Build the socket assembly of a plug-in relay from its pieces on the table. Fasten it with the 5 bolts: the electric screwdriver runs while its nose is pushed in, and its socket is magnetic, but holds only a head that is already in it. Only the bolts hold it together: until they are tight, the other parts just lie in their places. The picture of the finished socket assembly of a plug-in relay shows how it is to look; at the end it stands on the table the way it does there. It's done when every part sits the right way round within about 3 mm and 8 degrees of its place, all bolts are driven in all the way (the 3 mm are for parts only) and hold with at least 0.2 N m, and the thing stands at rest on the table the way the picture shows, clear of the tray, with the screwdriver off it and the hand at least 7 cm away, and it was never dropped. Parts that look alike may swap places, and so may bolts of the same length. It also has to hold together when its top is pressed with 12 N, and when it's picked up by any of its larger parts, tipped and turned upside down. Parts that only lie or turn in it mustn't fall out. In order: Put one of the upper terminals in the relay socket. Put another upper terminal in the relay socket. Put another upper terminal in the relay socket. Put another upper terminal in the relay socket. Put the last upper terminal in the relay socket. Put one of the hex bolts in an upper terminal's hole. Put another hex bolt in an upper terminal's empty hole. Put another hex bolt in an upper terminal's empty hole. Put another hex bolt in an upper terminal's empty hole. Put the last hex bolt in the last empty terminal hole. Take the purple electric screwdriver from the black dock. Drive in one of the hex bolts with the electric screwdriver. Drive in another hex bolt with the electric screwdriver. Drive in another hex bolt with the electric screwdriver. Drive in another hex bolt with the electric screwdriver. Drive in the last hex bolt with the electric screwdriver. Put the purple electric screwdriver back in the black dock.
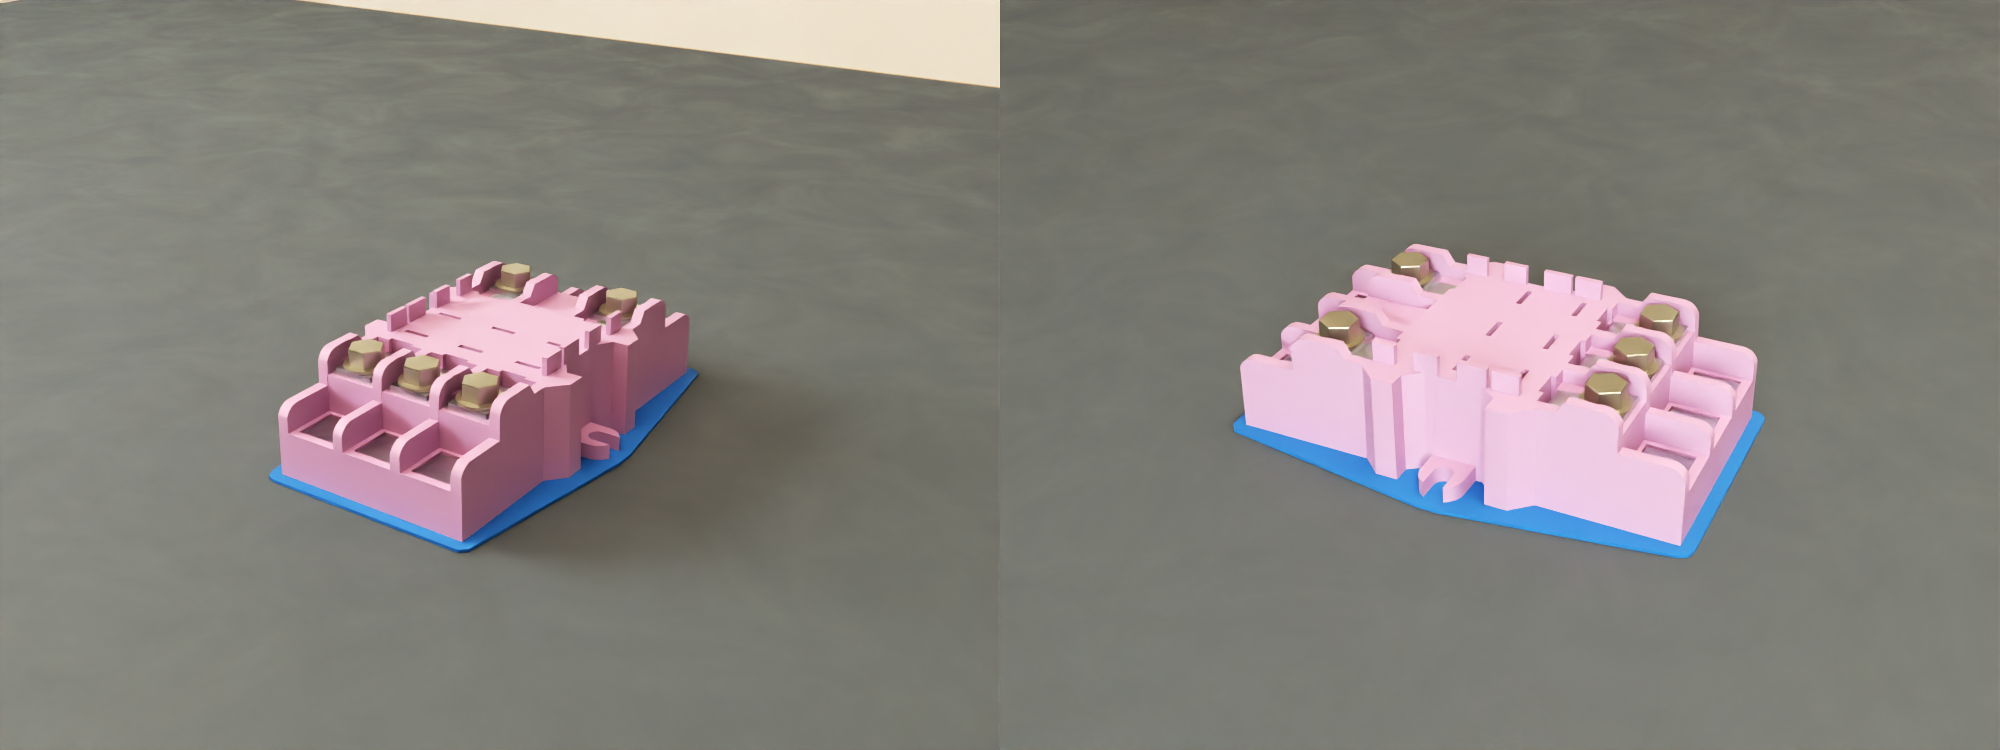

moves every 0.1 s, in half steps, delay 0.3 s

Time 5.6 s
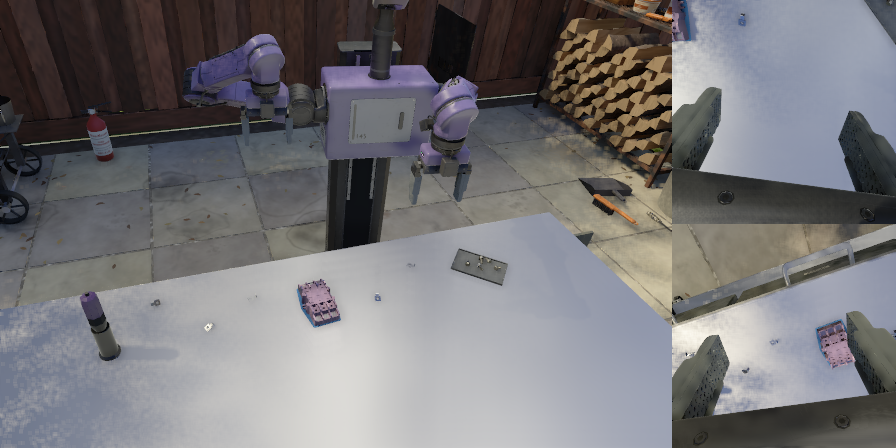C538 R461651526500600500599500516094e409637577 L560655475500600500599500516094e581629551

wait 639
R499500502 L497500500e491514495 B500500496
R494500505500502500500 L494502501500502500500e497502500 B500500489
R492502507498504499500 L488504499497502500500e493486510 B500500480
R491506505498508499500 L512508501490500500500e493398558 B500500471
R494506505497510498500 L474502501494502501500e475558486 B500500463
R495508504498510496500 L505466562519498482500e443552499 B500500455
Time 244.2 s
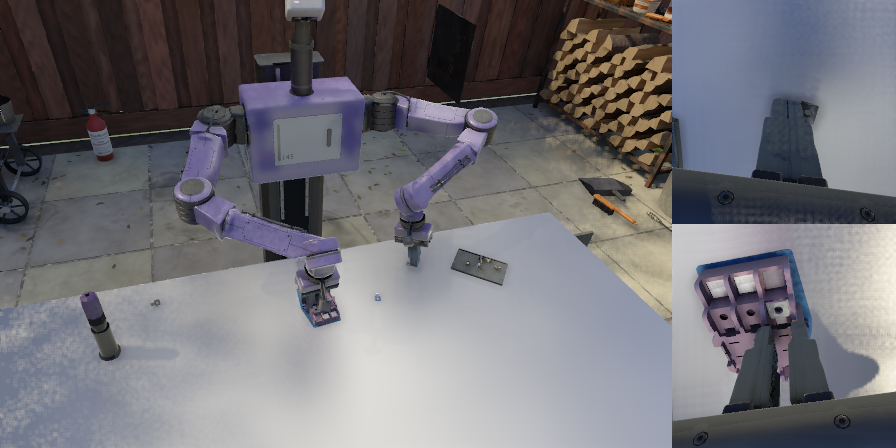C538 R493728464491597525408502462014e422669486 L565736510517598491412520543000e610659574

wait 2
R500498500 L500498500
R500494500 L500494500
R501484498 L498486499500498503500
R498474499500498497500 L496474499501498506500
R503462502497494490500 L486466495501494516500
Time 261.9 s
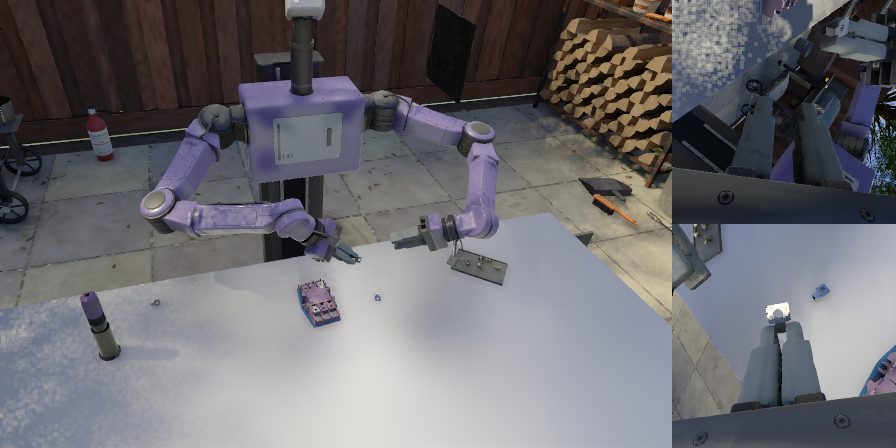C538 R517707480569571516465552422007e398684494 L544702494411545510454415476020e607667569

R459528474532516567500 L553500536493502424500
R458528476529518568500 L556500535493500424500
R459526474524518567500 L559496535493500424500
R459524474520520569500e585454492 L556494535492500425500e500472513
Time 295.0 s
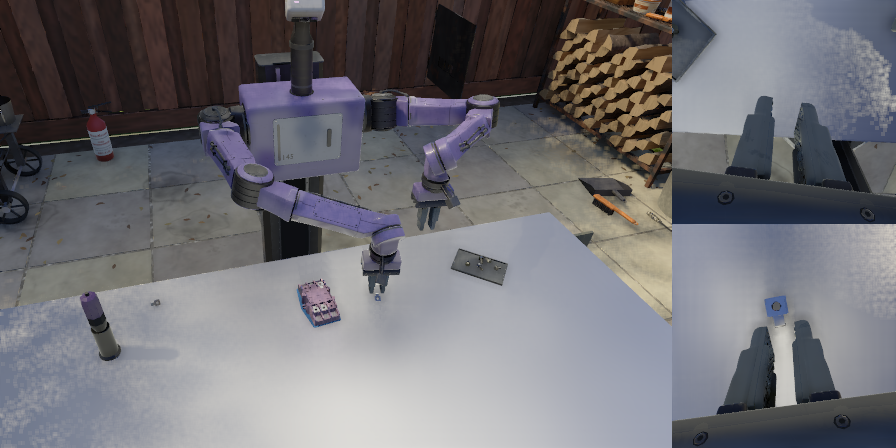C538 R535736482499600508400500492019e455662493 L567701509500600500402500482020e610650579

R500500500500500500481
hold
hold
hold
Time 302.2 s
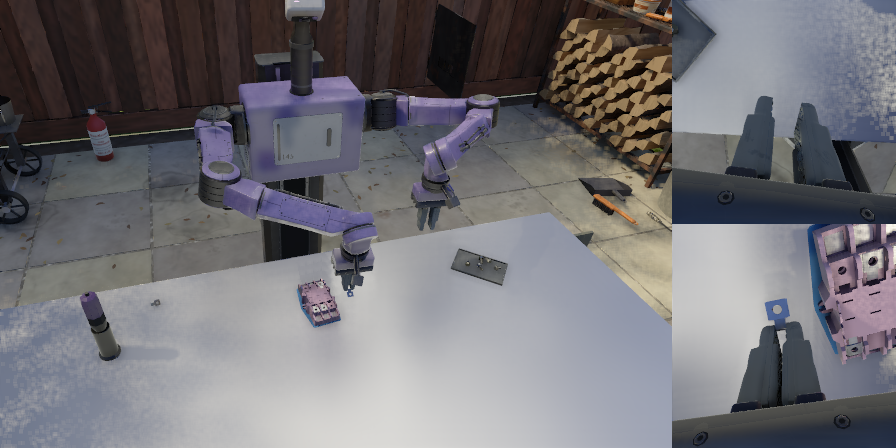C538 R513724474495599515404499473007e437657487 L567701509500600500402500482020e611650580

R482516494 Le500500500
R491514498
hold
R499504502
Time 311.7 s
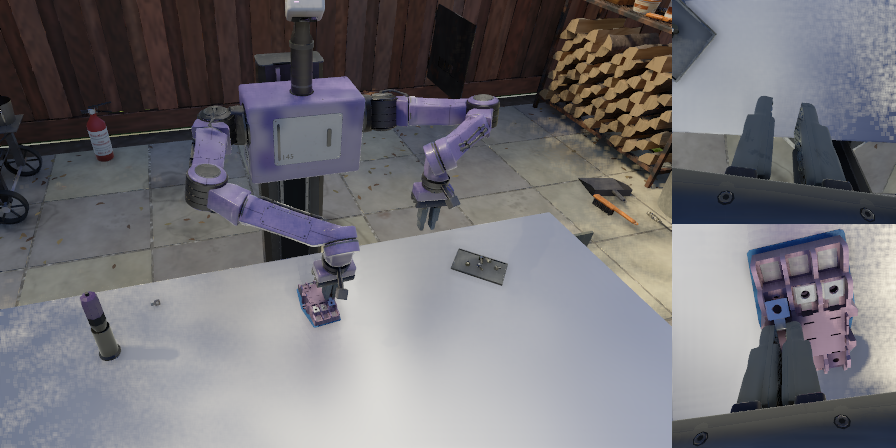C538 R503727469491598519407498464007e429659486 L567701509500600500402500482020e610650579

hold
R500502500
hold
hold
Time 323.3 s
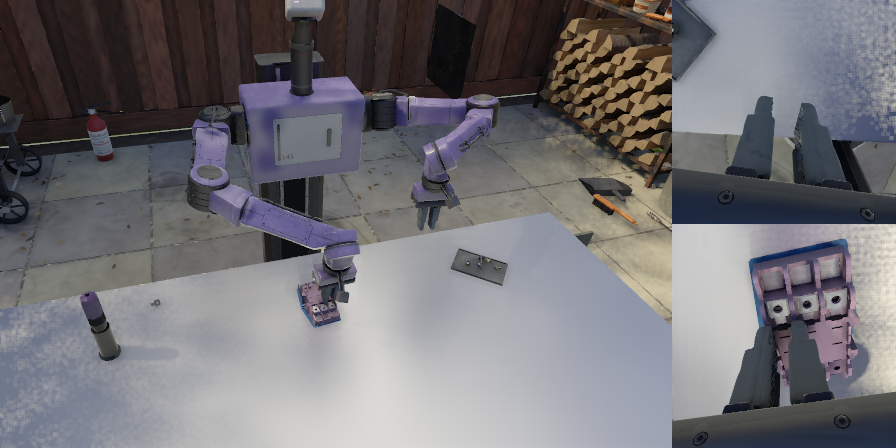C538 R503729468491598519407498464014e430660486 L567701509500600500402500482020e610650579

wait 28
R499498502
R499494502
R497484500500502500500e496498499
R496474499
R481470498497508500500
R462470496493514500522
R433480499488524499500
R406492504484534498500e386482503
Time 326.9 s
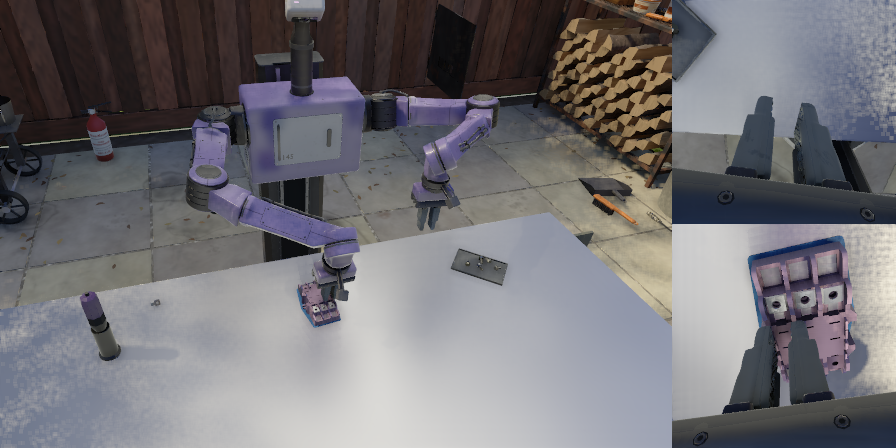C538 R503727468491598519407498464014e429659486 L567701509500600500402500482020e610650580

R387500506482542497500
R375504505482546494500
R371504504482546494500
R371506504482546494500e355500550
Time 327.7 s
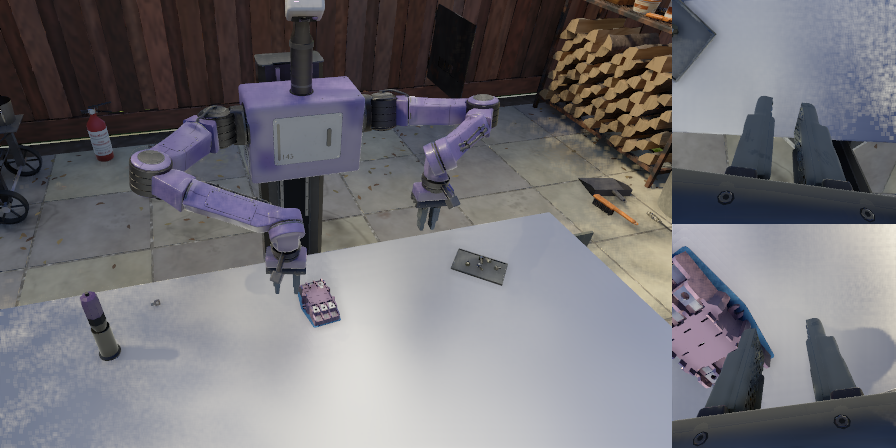C538 R474724468500600505400500500036e395653491 L567701509500600500402500482020e610650580

R369510503485548486500
R371508504485546486500
R371506504487546485500
R370506506487546485500
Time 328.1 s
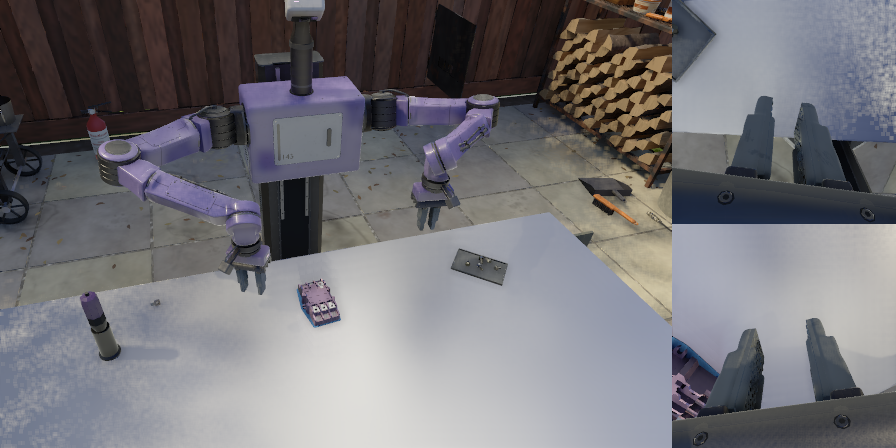C538 R452725468506600494404507527036e373655505 L567701509500600500402500482020e610650580

R368504504488546483500
R368504504489546481500
R370504506490546480500e465522647
R371504504490546480500
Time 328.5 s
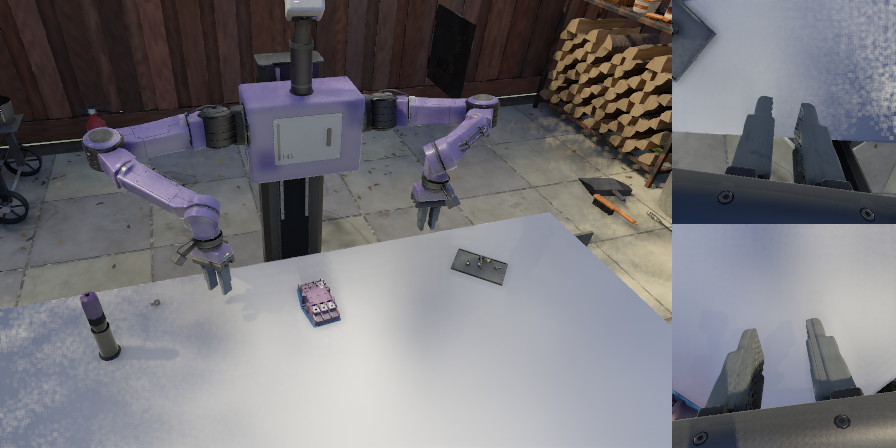C538 R431726469512598484415519550036e357659526 L567701509500600500402500482020e610650580

R379506503490542480500
R392506500492536481500
R419506501494528485500
R447504500497518490500
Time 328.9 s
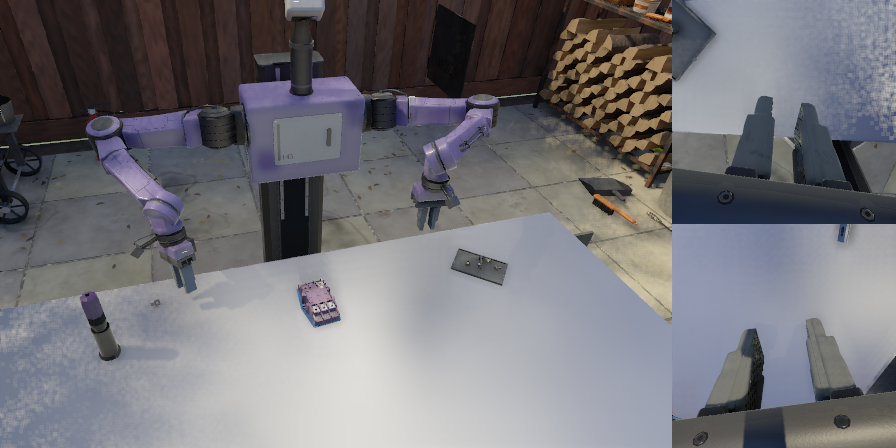C538 R410726470517595474434531568036e350663551 L567701509500600500402500482020e610650580

R472502501498510496500
hold
hold
hold
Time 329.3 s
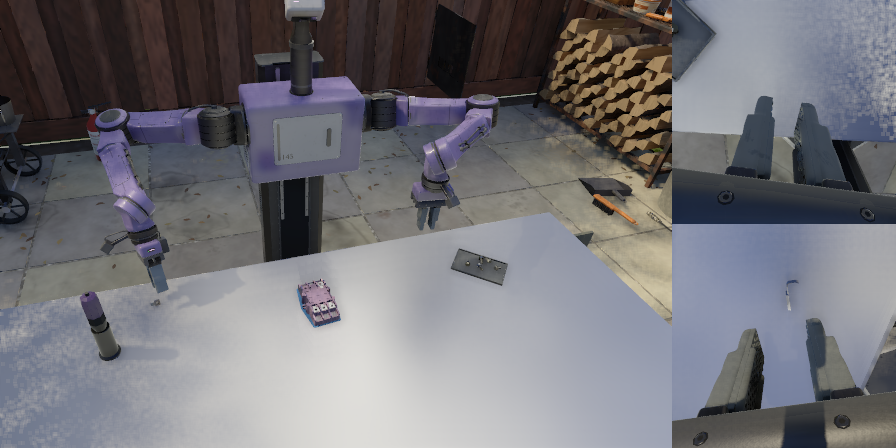C538 R395727470521592467450539577036e350665565 L566701509500600500402500482020e610650580

hold
hold
hold
hold
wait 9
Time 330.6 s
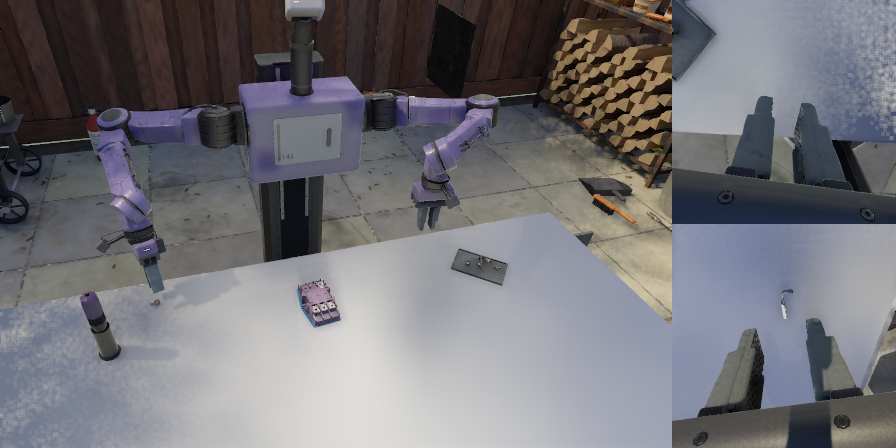C538 R393727470521592466451540578036e350666566 L567701509500600500402500482020e610650579

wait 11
R500500500500500500477
R501504498
R502508497
R504518495
R506526492
R506532489
R506530489
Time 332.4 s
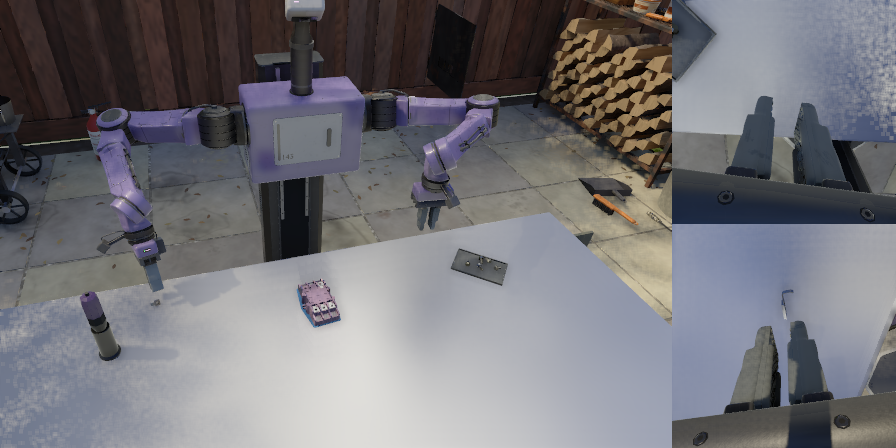C538 R394728470521592466451540578013e350666565 L567701509500600500402500482020e610650579

R505526491
R505522494
R504516495
R502512497
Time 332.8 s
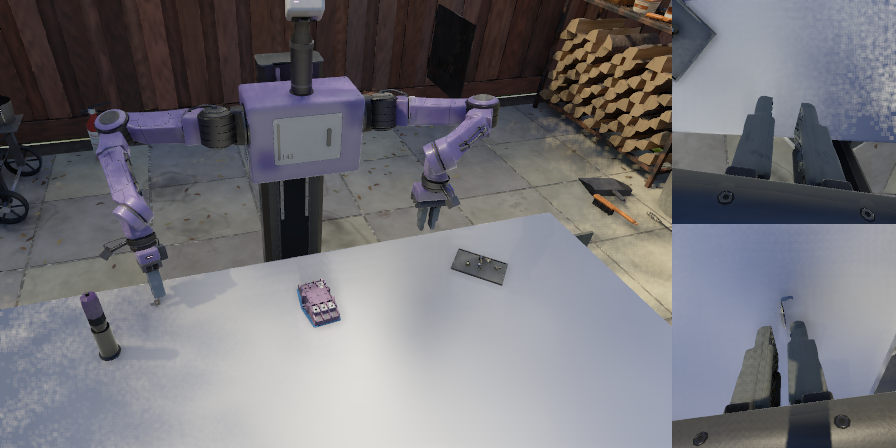C538 R395733468521592466451540578013e349665562 L567701509500600500402500482020e610650580

hold
R501504498
hold
hold
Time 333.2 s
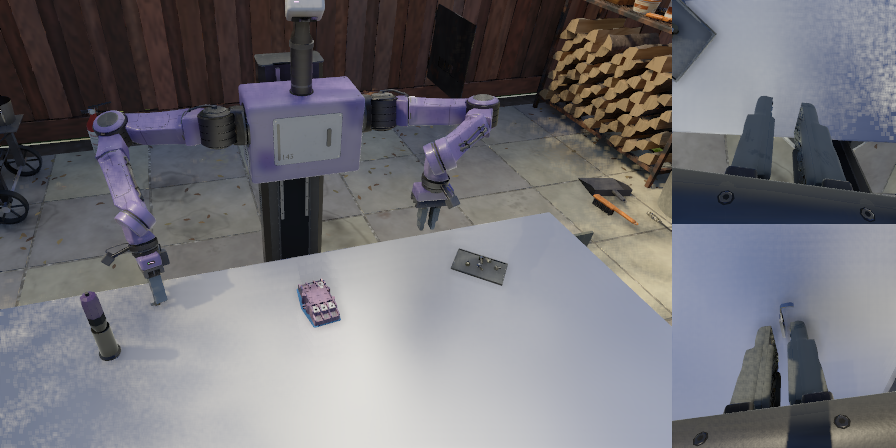C538 R395735467521592466451540578013e349665560 L567701509500600500402500482020e610650580

hold
R500500500500500500487
hold
hold
hold
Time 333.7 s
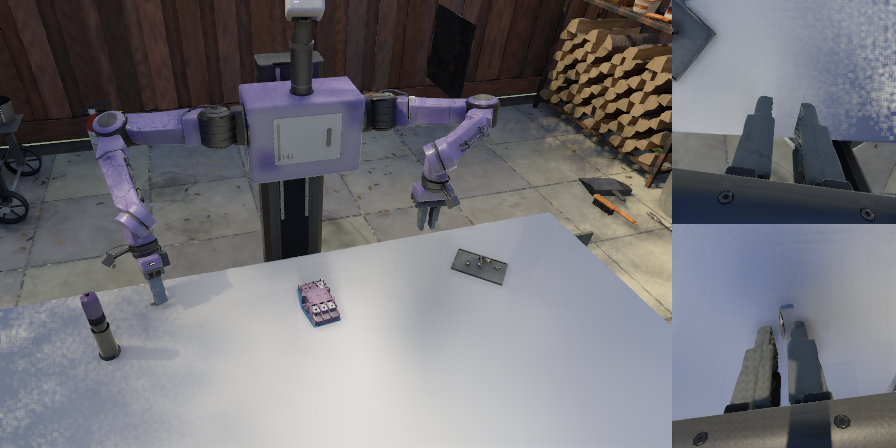C538 R395736467521592466451540578013e349665560 L567701509500600500402500482020e610650580

hold
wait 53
L500500500500500500503
R499496502 L498500499500502500500
R499494502 L494498498500506500495
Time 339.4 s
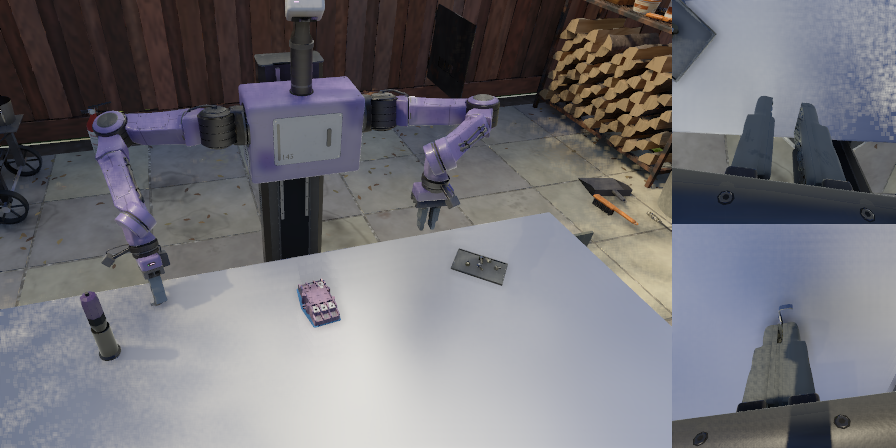C538 R395736467521592466451540578002e349665560 L567701509500600500402500482020e610650579

R498486506 L486496492499518502500
R498476509501498498500 L474494485498532506500
R513468513504490498500 L460490477498548509500
R532462514507478498500 L449486471497560510500
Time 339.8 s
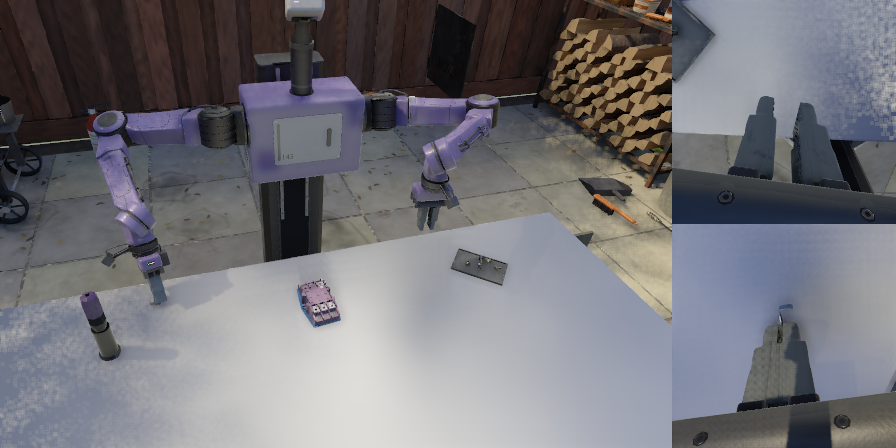C538 R395735467521592466451540578002e349665560 L566701508500600500401500484018e610650579

R562460515514462495500 L440484467494568511500
R587460514518448493500 L437484464493572512500
R609462513521436489500 L437484464493572512500
R621462513521432486500 L440484464492574514500
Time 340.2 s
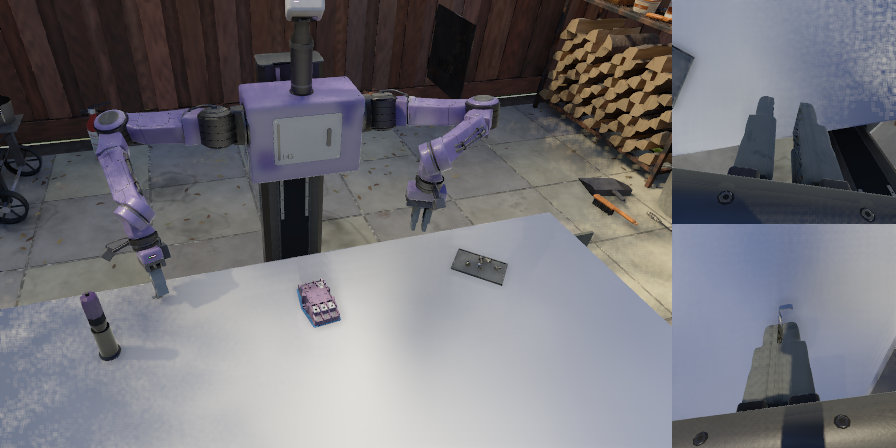C538 R398730469524592470447539575002e349665562 L560699505495600500401495511018e609648575

R626462513519428482500 L440482464490574513500
R626460513517430478500 L440482464487574513500
R624460512515430474500 L437482464486572512500e479500456
R623458514515432471500 L437482467486572512500
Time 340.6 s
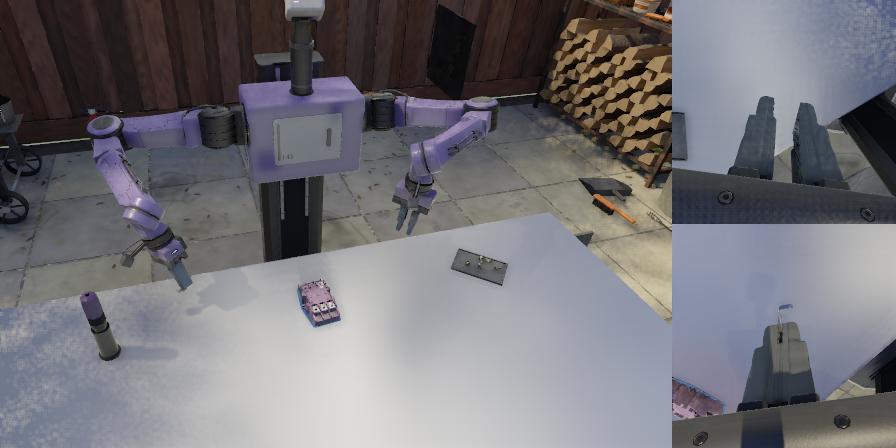C538 R415724471536593490426535557002e350663550 L550697499488599499414490550018e606646567

R623456514513432467500 L436482466483572512500
R625456515512434464500 L438484465483572512500
R623458514510436460500 L438484465480572513500
R623460514509438456500 L438484465480570513500
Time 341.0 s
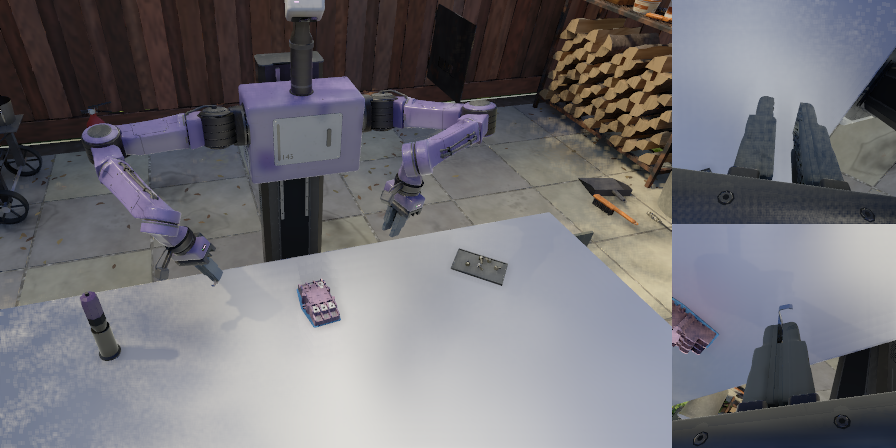C538 R435718473547587515414542528002e354660532 L540694493481598499442490581018e602645560

R621458513509442452500 L436484466479570511500
R622456515507444448500e579508414 L435484463479570511500
R620452514507446445500 L435482463477570510500
R621450513505448444500 L435482463476570512500
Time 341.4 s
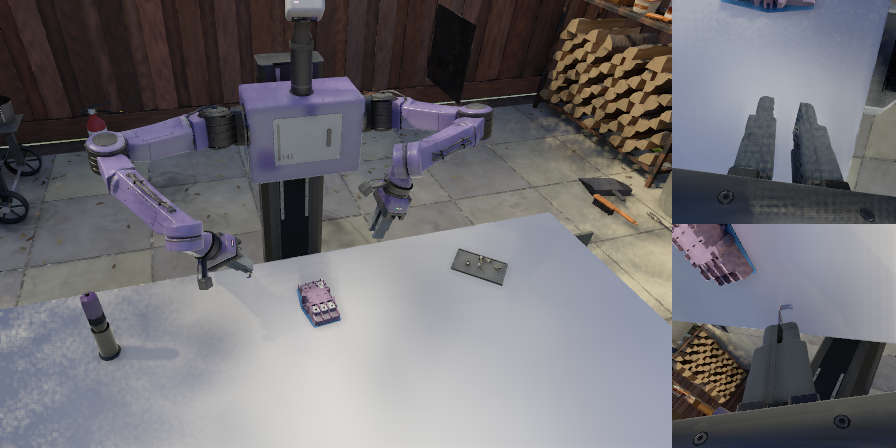C538 R455711476555574539420560500002e364656514 L530691487474596498480497598018e598645553

R621450510507452442500 L437482464474570511500
R621450510506456439500 L437482464473568512500
R610454508507462442500 L440486467474562511500
R595458507506468446500 L445494470475554509500
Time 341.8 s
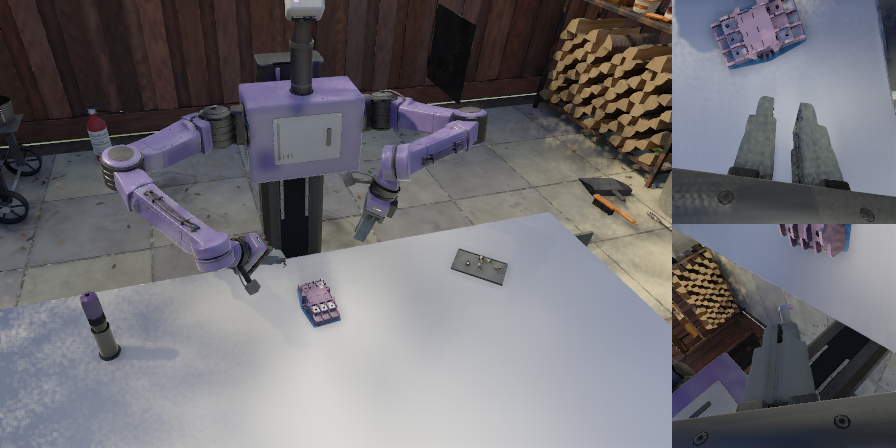C538 R475703478558555560444581481002e377657501 L519688481467594498519509598018e592644546

R569468505504478458500 L456506479482542507500
R546480503504486472500 L467516487488526506500
R524490501502494484500 L479518494493514502500
R512496501 L488514499e496516495
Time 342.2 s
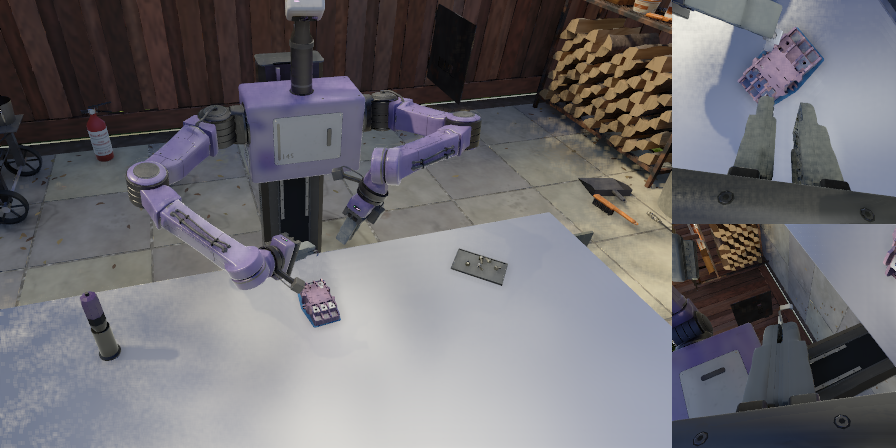C538 R492695479557534575477594475002e394662491 L509687475461592497550524583018e586645540

L494508501
hold
hold
hold
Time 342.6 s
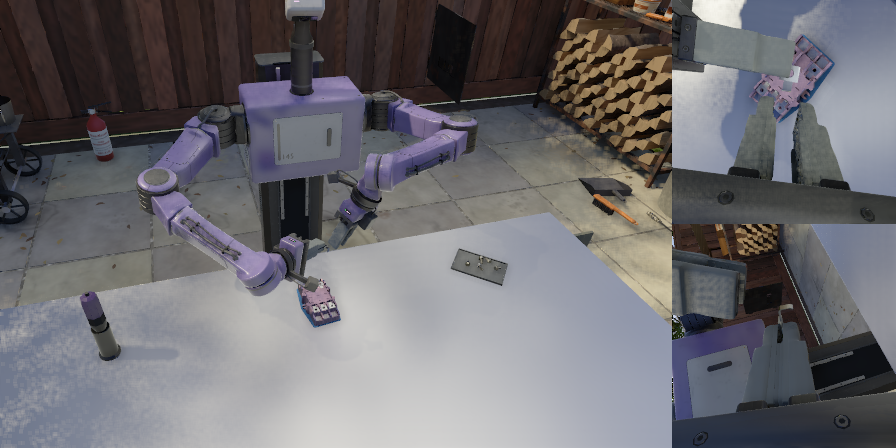C538 R496694480557527577487596475002e400665489 L506689474459591497557528577018e584647537

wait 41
L500502500
L498506499502500501500
L496514499
L493524500502500504500
L490528500
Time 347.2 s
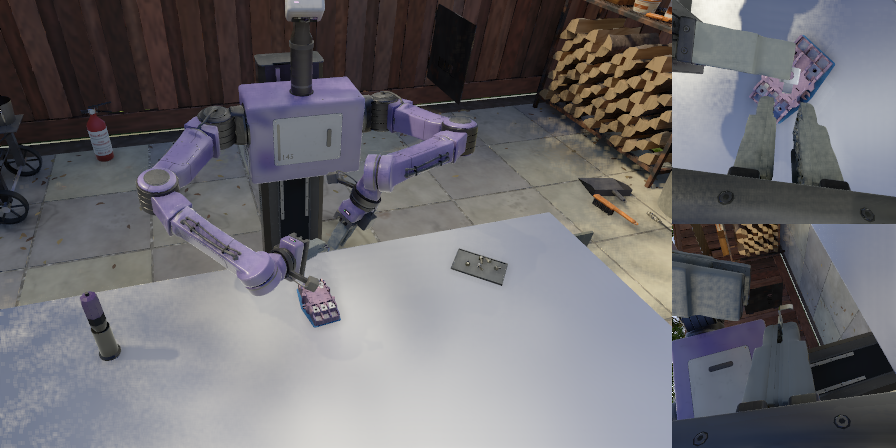C538 R496693480557527577487596475002e400665489 L505690474459591497557528577018e584648537

L490526500
L490522500502500501500
L493516500
L496510499
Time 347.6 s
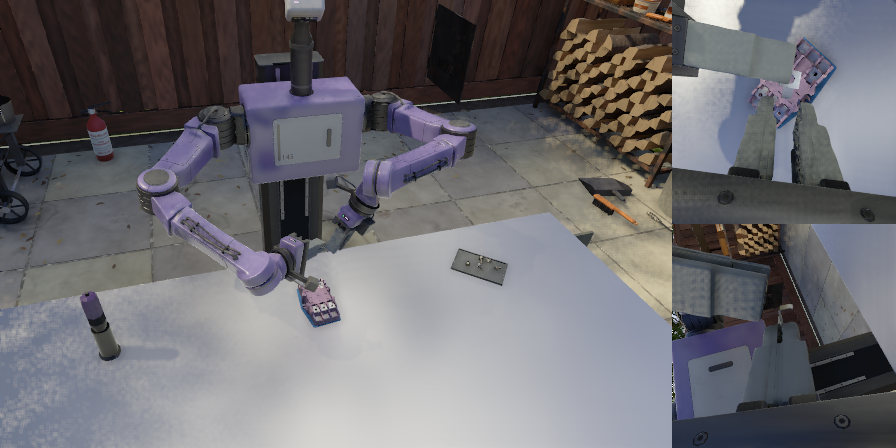C538 R496693480557527577487596475002e400665489 L504693474458591498557528578018e584650537

hold
hold
L499500502500500500482
hold
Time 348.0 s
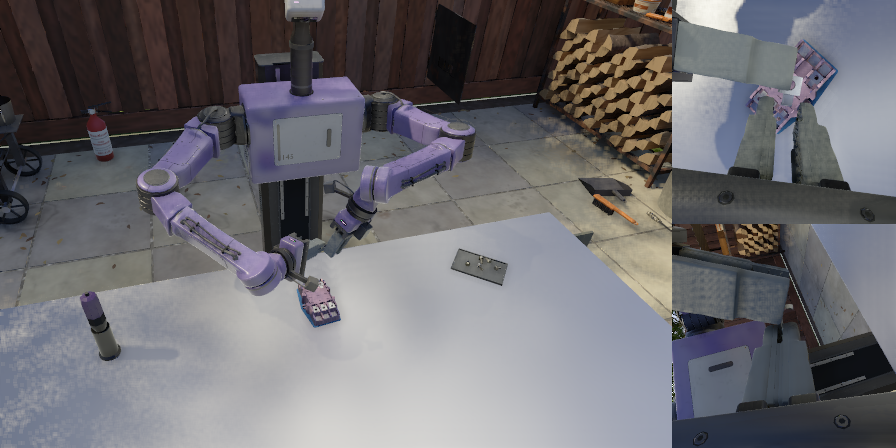C538 R496693480557527577487596475002e400665489 L503696474458591499556527578018e583651536

hold
hold
hold
hold
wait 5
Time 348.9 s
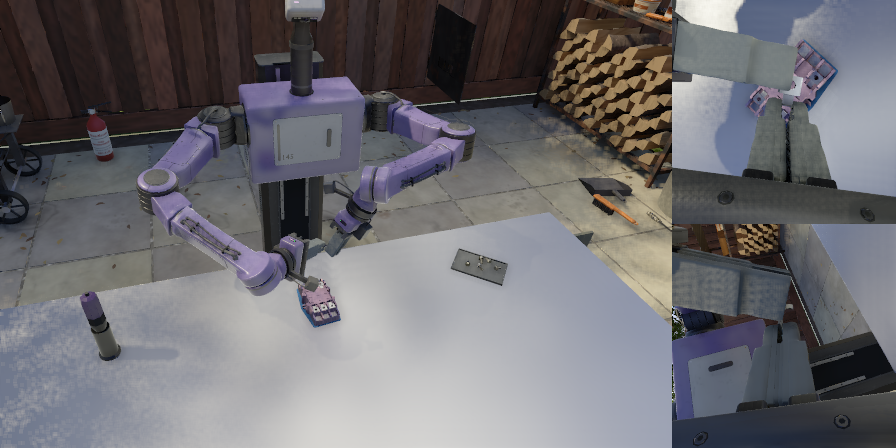C538 R496693480557527577487596475002e400665489 L503696474458591499556527578007e583651536

hold
hold
hold
L500500500
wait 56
R500500500500500500514
R500500500500500500511
hold
hold
R500498500
R500498497
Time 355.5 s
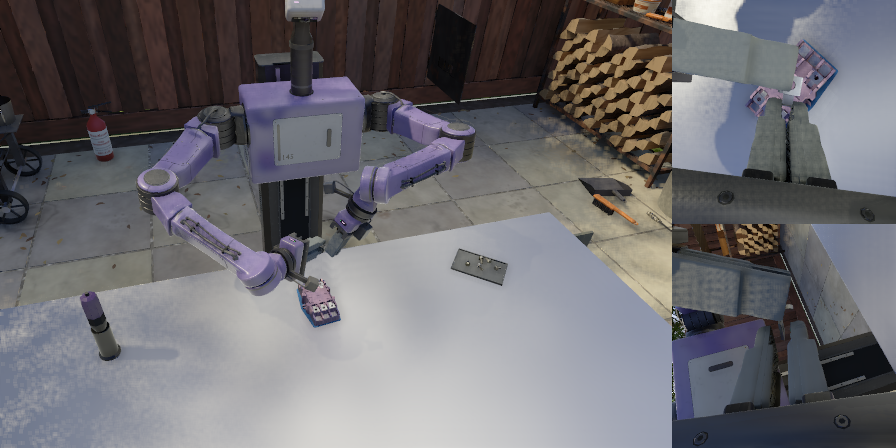C538 R496693480557527577487596475013e400665489 L503696474458591499556527578007e583651536

R495496491
R486492482
R474492472495500504500 L498502499498502499500
R457492464488500509500 L496506499496504495500
R439500461478500516507 L490518497491510488500
R420506459465500526500 L481534495484516478500
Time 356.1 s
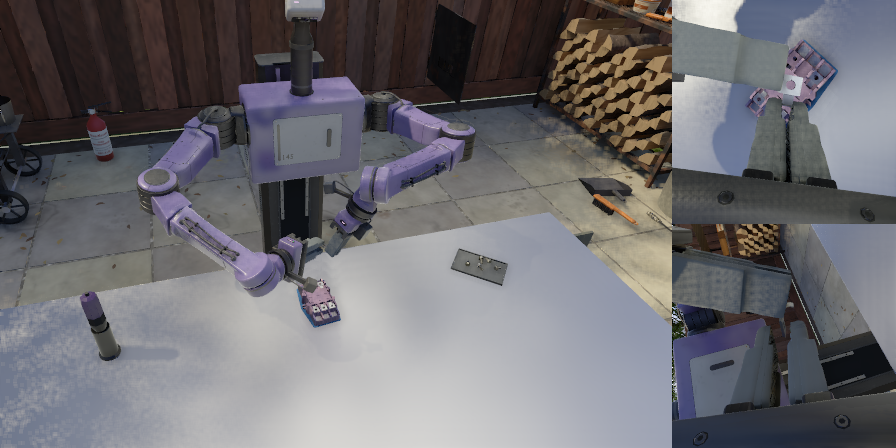C538 R495693478557527577487596475013e400665489 L503696474458591499556527578007e583651536

R405516460453500535500 L472552494476524466500
R394520457446500541500 L465566490470532457500
R390522456441500543500 L461576488469538448500
R387520453440500545500e444462530 L460578487470540444500
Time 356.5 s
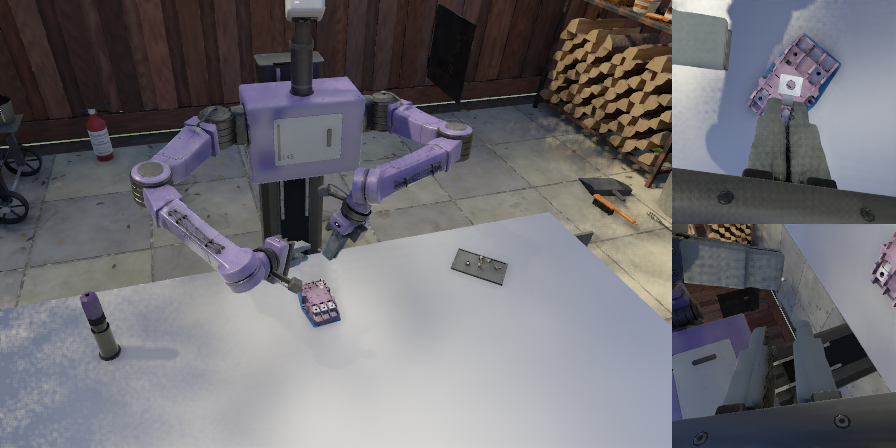C538 R485693472554543573478590463020e397661490 L501699473464593496563527573007e581651535

R387518451439498546500 L460578487473540444500
R383514448439498546500 L463574489476536449500
R383514448439498546500 L471568495482530458500
R382512450439500546500 L482556497489520471500
